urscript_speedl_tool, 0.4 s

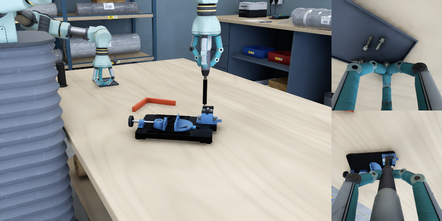R 127 221 1056, 1 100 -1, 73 -1 -68, 21, tips 0 -20 146, 16 10 146, -15 8 146. L -311 435 1561, -3 100 -8, 99 2 -11, 1, tips 0 9 132, 8 -5 132, -7 -4 131. Base. Camera 438, 0 34 94, 100 1 0

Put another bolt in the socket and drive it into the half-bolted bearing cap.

speedl(in_tool([0.000, 0.000, 0.000, 0.00, 0.00, 0.00]), a=5) # right
rq_move(243) # right
set_thumb([0.003, 0.000, 0.000]) # right
set_index([0.000, 0.000, 0.000]) # right
set_middle([0.000, 0.000, 0.000]) # right
speedl(in_tool([0.000, 0.000, 0.000, 0.00, 0.00, 0.00]), a=5) # left
rq_move(254) # left
set_thumb([0.000, 0.000, 0.000]) # left
set_index([0.000, 0.000, 0.000]) # left
set_middle([0.000, 0.002, 0.003]) # left
set_base([0.000, 0.000, 0.000])
